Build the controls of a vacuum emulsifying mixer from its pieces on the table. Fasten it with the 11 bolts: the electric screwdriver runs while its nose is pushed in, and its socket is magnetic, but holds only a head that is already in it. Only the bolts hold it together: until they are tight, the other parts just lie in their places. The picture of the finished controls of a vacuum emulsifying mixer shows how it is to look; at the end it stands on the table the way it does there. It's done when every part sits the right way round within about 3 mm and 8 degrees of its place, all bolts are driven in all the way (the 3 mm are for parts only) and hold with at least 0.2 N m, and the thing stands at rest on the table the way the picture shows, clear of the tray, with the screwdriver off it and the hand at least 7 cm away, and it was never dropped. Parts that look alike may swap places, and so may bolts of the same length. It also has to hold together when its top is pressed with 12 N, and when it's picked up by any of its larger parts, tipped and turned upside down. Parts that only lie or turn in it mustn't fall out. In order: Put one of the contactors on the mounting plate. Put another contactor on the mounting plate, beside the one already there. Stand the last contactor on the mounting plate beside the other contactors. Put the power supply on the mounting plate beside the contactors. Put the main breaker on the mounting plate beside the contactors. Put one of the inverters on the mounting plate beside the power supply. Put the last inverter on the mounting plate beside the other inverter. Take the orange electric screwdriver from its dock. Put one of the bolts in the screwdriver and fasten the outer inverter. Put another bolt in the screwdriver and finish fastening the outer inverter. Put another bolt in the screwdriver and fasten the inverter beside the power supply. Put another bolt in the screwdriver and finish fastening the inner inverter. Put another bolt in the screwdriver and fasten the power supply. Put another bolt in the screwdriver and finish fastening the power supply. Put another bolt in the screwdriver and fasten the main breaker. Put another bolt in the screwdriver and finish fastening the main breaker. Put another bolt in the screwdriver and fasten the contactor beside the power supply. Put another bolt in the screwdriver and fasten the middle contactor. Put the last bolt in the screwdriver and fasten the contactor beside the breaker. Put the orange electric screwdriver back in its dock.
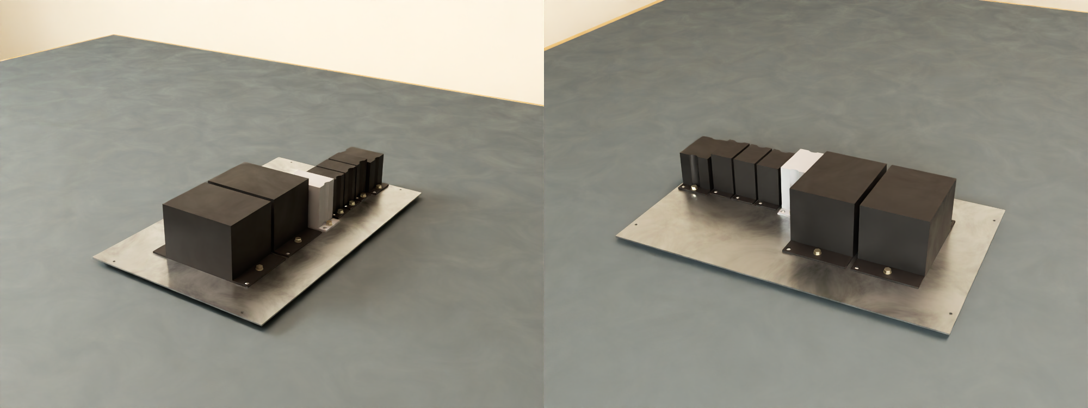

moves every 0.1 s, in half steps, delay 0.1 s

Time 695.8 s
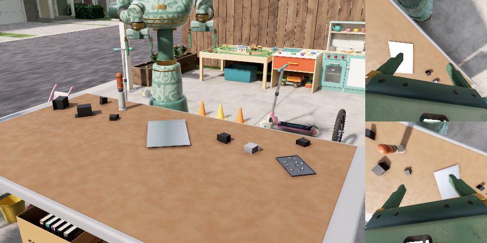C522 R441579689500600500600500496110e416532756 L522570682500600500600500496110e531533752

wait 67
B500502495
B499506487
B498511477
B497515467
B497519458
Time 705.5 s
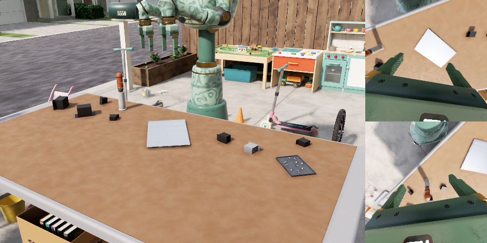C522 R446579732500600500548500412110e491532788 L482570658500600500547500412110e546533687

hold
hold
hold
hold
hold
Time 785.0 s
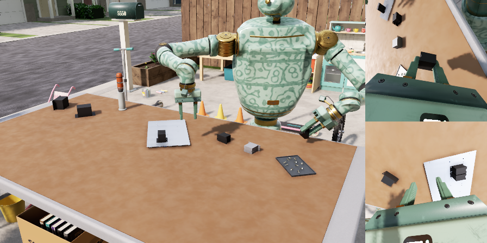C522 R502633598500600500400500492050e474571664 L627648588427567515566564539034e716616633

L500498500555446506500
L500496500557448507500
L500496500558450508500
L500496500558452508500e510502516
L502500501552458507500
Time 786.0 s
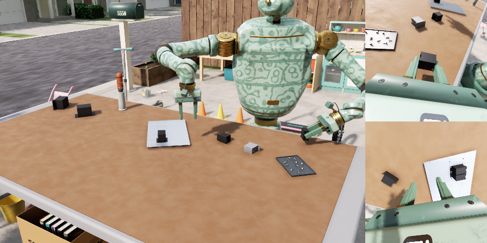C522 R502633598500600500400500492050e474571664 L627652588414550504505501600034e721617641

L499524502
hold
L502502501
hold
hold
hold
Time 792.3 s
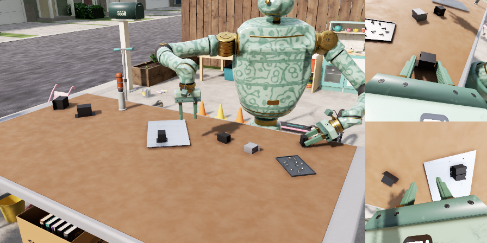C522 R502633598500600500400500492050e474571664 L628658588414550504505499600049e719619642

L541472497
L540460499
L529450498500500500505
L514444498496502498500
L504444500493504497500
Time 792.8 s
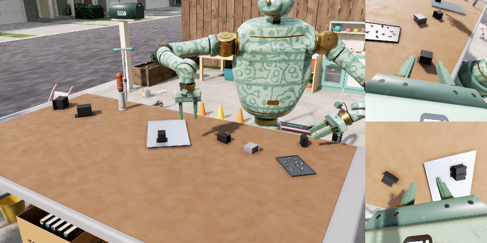C522 R502633598500600500400500492050e474571664 L636649587414551504504500600054e725613643

L499458502482512491500
L495476502471520486500
L490492502458530480500
L488502501449540476500
L488506501446546474500
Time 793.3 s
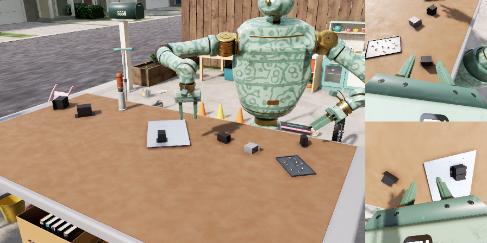C522 R502633598500600500400500492050e474571664 L635642587421562504523523595054e727609640

L488506501445550472504
L488504501447552471500
L488502501452554471500
L490504502456558471500
L490504502459560470500e463496461
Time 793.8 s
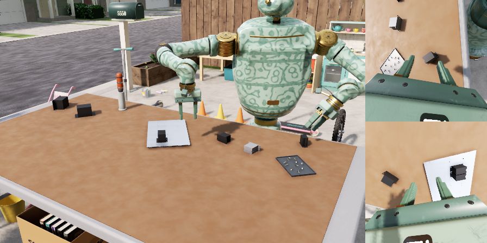C522 R502633598500600500400500492050e474571664 L632643587442581503569548555058e722607631

L490502502464562469500
L492502503466564469500
L492502503470566470500
L493500501474568470504
L491500500479570470500
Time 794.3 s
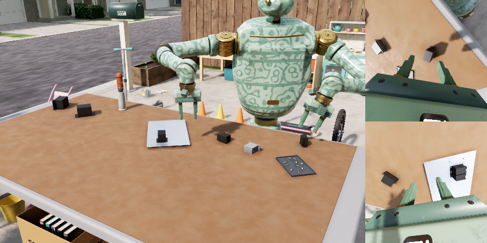C522 R502633598500600500400500492050e474571664 L630644588468595502594532491058e712605620

L490500502481570469500e449486458
L490500502486570469500
L490500502490570469500
L491498500496572467500
L491498500498572468500e440476467
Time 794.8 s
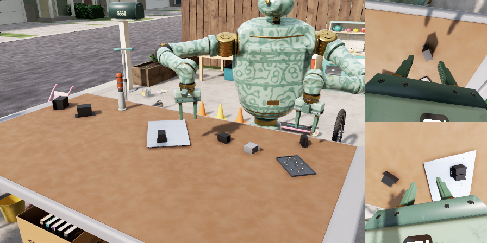C522 R502633598500600500400500492050e474571664 L627645588496600501573503432062e700600610

L491498500502572468503
L490498502506570468500
L490498502510566469494e439480480
L490498502513560473500
L495500502513548477500e457474484
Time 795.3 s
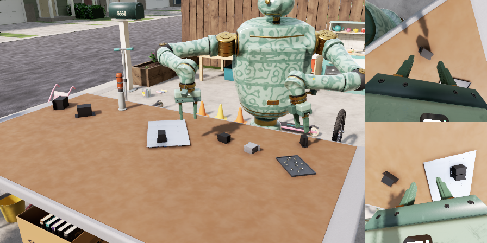C522 R502633598500600500400500492050e474571664 L625644588524597499518495402059e684594602

L497502501508534484500
L498508499504518491500
L499514502502508496500
L501514503501502498500
hold
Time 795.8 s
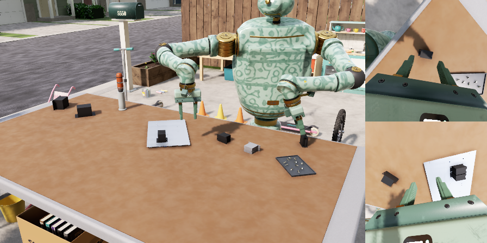C522 R502633598500600500400500492050e474571664 L624647588534594498495500400059e677592600

L500502500
hold
hold
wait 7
L502504501
L504512500
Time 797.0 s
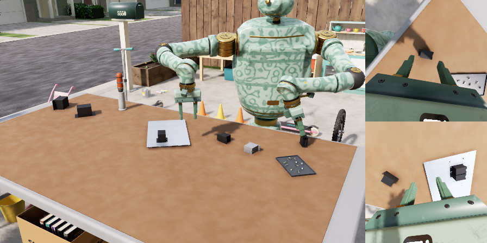C522 R502633598500600500400500492050e474571664 L624647588534594498495500400059e677592601

L509524500
L513536500498498499500
L516540499
L516540499
L512532499
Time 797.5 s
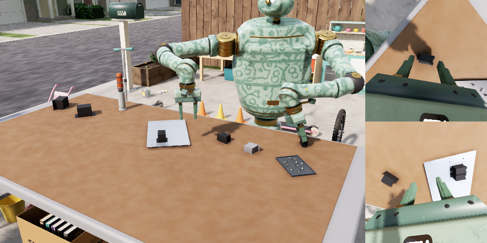C522 R502633598500600500400500492050e474571664 L627655588535594498496500400059e678598603

L508524502
L505512503
hold
hold
L500500500500500500460
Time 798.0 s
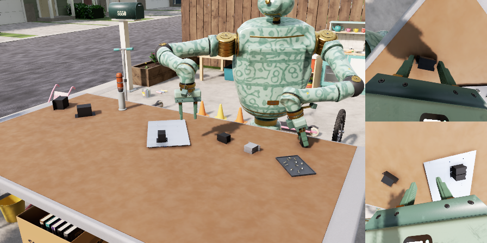C522 R502633598500600500400500492050e474571664 L628660588535594498496499400059e680602605

L500500500500500500460
L500500500500500500460
L500500500500500500490
L500500500500500500490
L500500500499500502490
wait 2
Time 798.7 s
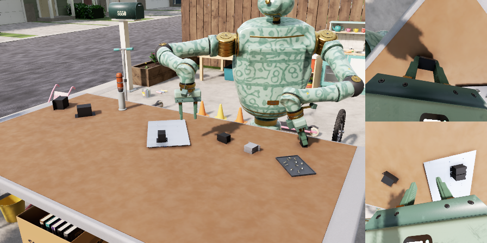C522 R502633598500600500400500492050e474571664 L628660588534594498496499400035e680602605

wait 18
R503498499 L501496503
R505498498 L501488503
R512498494 L500474500
R517498488 L499458497501502498500
R526500483 L496450489500506500500e498466486
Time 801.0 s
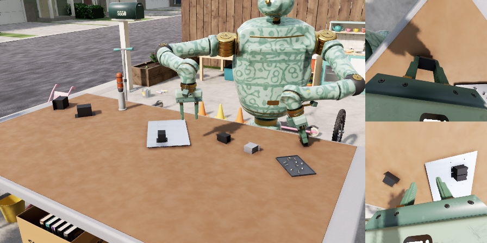C522 R504633597500600500400500492050e474572663 L628656588534594498496499400035e680600604

R537500478 L490452480501514503500
R545500475 L482460467501524503500e488472488
R549500470 L472470451501538503500
R550500469 L463474434501550503500
R549498470 L453474422500560504500
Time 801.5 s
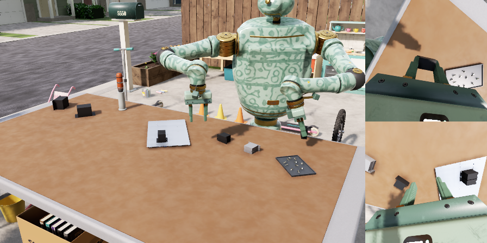C522 R514633590500600500400500492050e477574654 L624646579531595492474500403035e678593601

R543498474 L450470414498564504500
R534498479 L453472413497564501500
R526500483 L457474418496560498500
R516500490 L462476431495552497500
R509498495 L468480447495540497500
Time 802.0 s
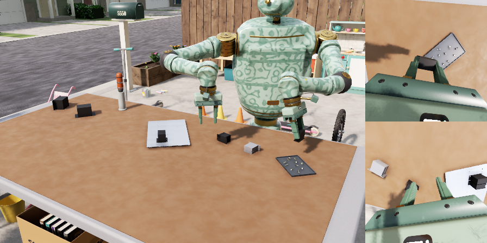C522 R524633584500600500400500492050e482577644 L612639558522595478428501430035e665597603

R504498500 L477486465494526499500
L487492481496516500500
hold
hold
hold
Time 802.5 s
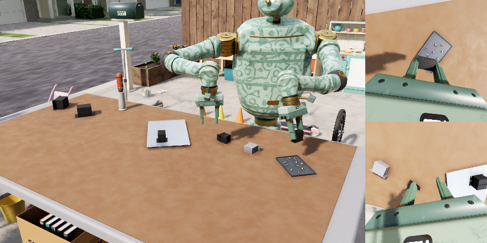C522 R524633584500600500400500492050e482577643 L608637551519594472417500444035e659595603

L500500500
hold
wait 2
B500498498
B498494494
B496487487
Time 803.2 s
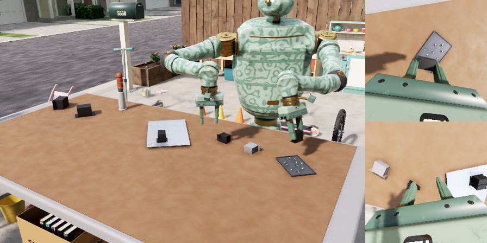C522 R524633584500600500400500492050e482577643 L608637551519594472417500444035e659595603

B495480480
B493473473
B491467467
B489462462
B488458457
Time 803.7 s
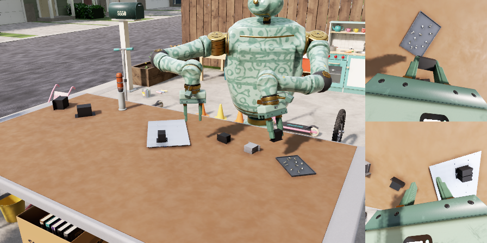C522 R504633595500600500400500500050e467577658 L585637555516594471413500451035e640595603

B486454453
B486451451
B485449449
B485449449
B485450449
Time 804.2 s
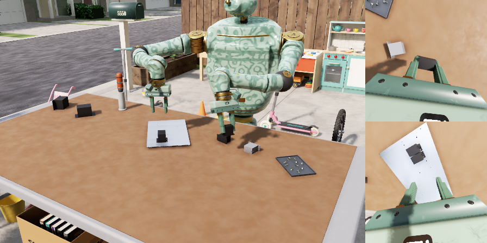C522 R465633624500600500401500517050e439577692 L538637571511594468406500466035e600595609

B485451451
B486454454
B488458457
B489462461
B491467467
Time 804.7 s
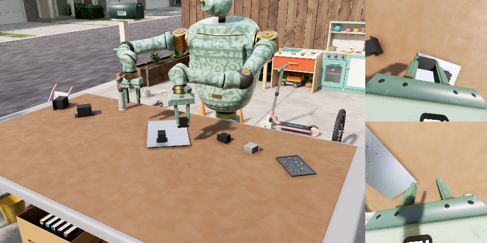C522 R430633660500600500406500533050e417577731 L493637595506594466401500483035e561595621

B493473473
B495480480
B496487487
hold
hold
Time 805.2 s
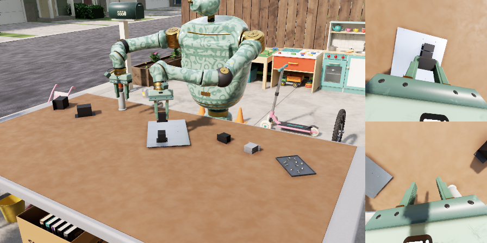C522 R415633681500600500409500542050e408577753 L472637611503594466400500492035e542595631

hold
hold
hold
hold
L502498501
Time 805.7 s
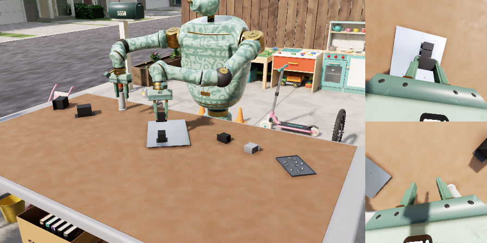C522 R415633681500600500409500542050e408577753 L471637611502594466400500492035e542595631

hold
hold
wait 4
L500498504
L498500510
L495506511
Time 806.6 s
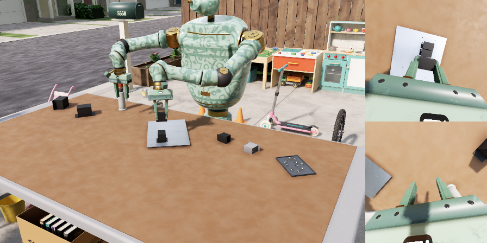C522 R415633681500600500409500542050e408577753 L472637611502594466400500492035e542595631

L497518507
L498532504500502500500
L500546500
L500556500
L502558501
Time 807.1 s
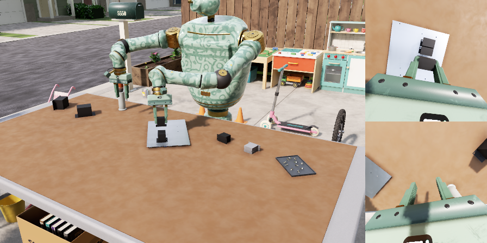C522 R415633681500600500409500542050e408577753 L471645613503594466400500493035e541598633

L502550501
L502536501
L500520500
hold
hold
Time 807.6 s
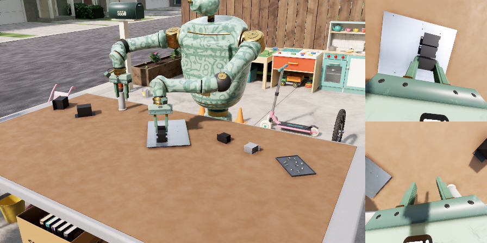C522 R415633681500600500409500542050e408577753 L471655613502594466400500493035e542602635

L501498503
hold
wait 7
L500500500
L501502498
L501504498499498502500
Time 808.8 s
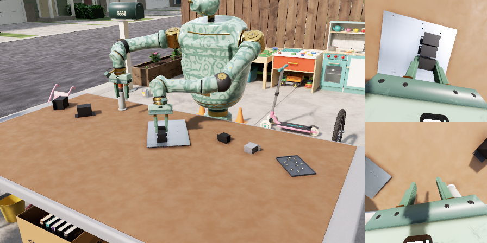C522 R415633681500600500409500542050e408577753 L471655613502594466400500493035e542602635

L503506499
L502508501
hold
hold
L500500500
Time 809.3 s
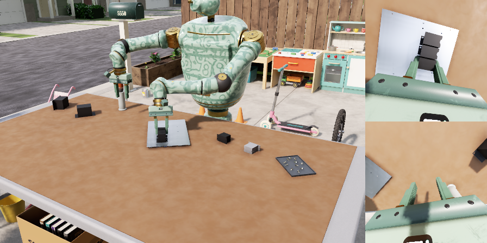C522 R415633681500600500409500542050e408577753 L471657612502594466400499492035e542603635

L500502500
L502502501
L502502501
hold
hold
